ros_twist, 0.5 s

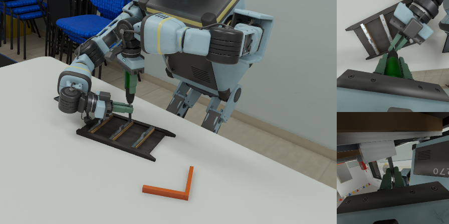R 454 29 836, -76 62 -20, -63 -78 0, 9. L 454 30 921, 0 0 -100, -33 -94 0, 31. Base. Camera 1242 784 1461, -70 -51 -50, -63 77 8

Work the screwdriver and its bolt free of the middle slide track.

right_twist: {linear: {x: -0.001, y: -0.001, z: 0.000}, angular: {x: 0.01, y: 0.01, z: 0.00}}
right_gripper: {position: 0.023}
left_twist: {linear: {x: 0.000, y: 0.000, z: 0.000}, angular: {x: 0.00, y: 0.00, z: 0.00}}
left_gripper: {position: 0.000}
cmd_vel: {linear: {x: 0.000, y: 0.000}, angular: {z: 0.000}}
